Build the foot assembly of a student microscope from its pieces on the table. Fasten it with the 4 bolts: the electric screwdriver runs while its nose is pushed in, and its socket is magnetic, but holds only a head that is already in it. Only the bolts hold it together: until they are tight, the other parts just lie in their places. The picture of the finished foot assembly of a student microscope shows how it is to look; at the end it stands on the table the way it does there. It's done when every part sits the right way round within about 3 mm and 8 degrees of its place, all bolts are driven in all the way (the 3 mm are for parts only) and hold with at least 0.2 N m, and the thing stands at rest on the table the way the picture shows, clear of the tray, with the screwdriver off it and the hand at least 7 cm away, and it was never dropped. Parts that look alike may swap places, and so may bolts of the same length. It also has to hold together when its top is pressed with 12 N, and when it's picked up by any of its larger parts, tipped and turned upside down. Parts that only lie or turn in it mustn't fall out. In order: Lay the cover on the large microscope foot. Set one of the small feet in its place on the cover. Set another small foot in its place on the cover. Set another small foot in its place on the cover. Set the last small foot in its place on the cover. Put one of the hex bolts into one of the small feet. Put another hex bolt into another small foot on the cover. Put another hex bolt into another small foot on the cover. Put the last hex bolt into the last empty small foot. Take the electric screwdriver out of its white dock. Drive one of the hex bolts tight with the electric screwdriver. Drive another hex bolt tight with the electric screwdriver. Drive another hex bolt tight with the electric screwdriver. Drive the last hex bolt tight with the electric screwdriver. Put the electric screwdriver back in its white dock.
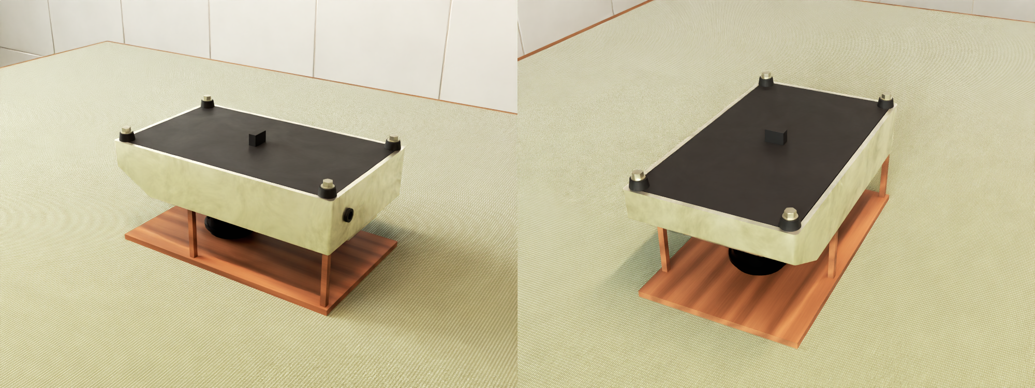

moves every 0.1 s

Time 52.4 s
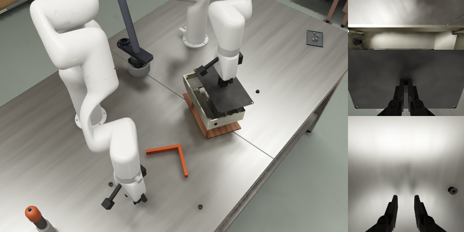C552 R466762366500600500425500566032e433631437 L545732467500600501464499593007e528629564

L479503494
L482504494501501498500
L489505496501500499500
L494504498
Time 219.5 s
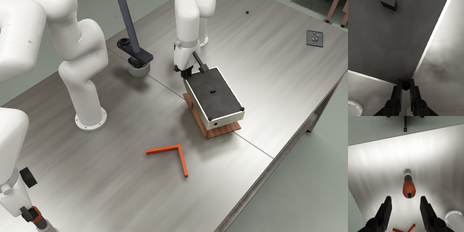C552 R404710334501600500437501578055e416629439 L511737486500600499424500435015e524627579

hold
hold
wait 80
L500498500
L500495500
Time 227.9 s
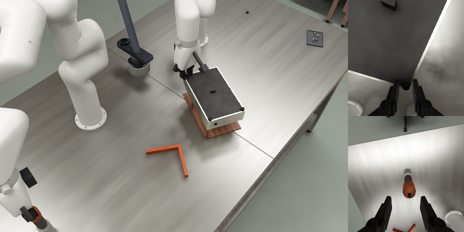C552 R404710334501600500437501578055e416629439 L511737486500600500424500435027e524627579

L503490501
L511484504500499500500
L523482507500497500500
L536486513501494500500
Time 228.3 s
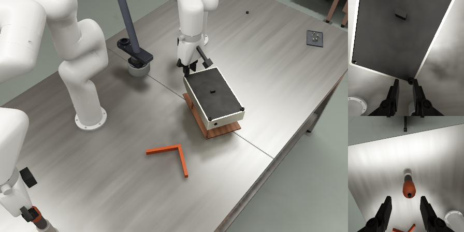C552 R404710334501600500437501578055e416629439 L516731487500600499425499434027e524628585

L545492520501491500504
L549495525500486500500
L548496528500482500500
L547498531501477500500
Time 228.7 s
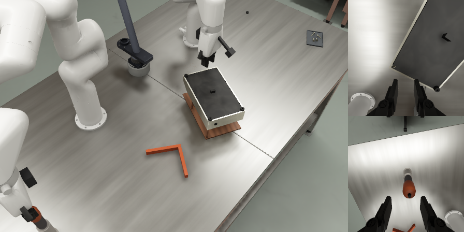C552 R404710334501600500437500578055e416629439 L536729497500600499439499421030e523630596

L545499533501474500500
L543501535501473499500
L543501537500471499500e484510521
L541502539500470499500
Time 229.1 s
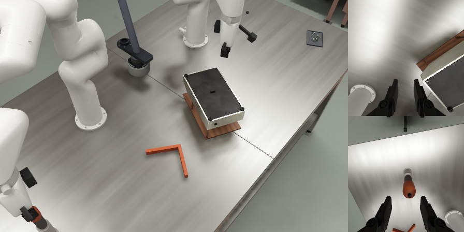C552 R404710334501600500437501578055e416629439 L554729511500600499474500403031e517634606

L539503540501470500500
L537504540501471500500
L536505542501471500504
L534505543501471499500
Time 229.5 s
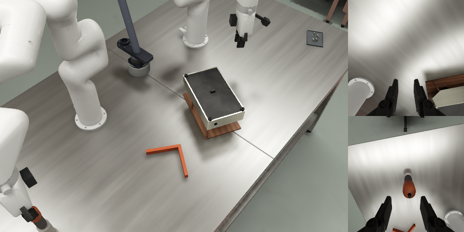C552 R404710334501600500437501578055e416629439 L570730528500600500517500401031e508637609

L531505545501471499500
L530506548500471499497e480504494
L527506547501472499500
L526507547501471500500
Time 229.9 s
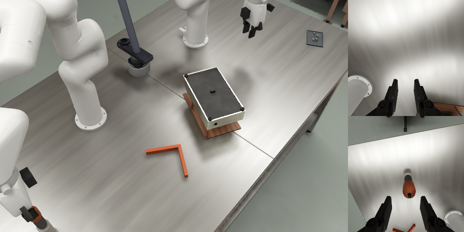C552 R404710334501600500437501578055e416629439 L582733548500600500556500417032e499639607

L525507548501470500500
L523508550501470499500
L521509550501471499500
L519510551501471499500e505492483
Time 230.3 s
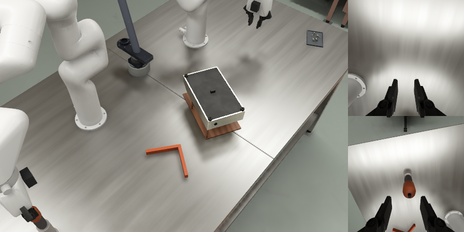C552 R404710334501600500437501578055e416629439 L592736568499600500585500448032e497636598

L516510550501471499500
L512510551501471499500
L510512553501471500500
L507514551500471500500
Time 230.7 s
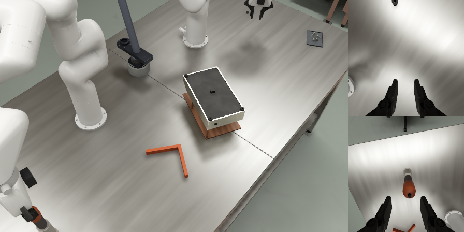C552 R404710334501600500437501578055e416629439 L597741590499600500599501488032e502633591

L507515553500472499500
L506515555501473499500
L504516554501477500500
L500518553501481500500
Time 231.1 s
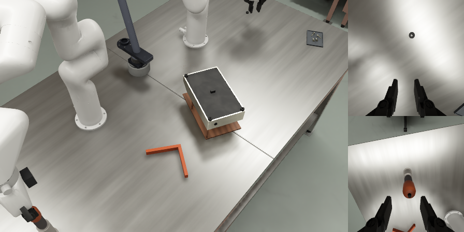C552 R404710334501600500437500578055e416629439 L599747612499600499597501526032e514629587

L497520551501485500500
L495521544501489499500
L495521535501493499500
L496521524
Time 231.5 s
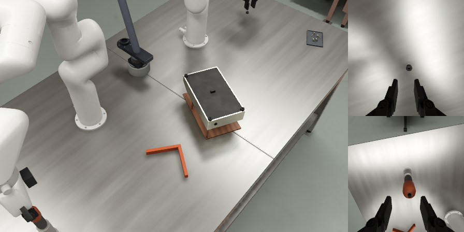C552 R404710334501600500437500578055e416629439 L597756631499600499590501543032e531628586

L499517514
L500513507501500500500
L501507503
hold
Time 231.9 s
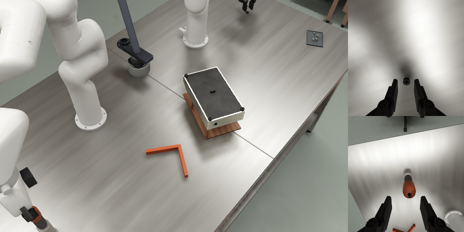C552 R404710334500600500437500578055e416629439 L596761635499600500590501544032e541629584

hold
hold
hold
hold
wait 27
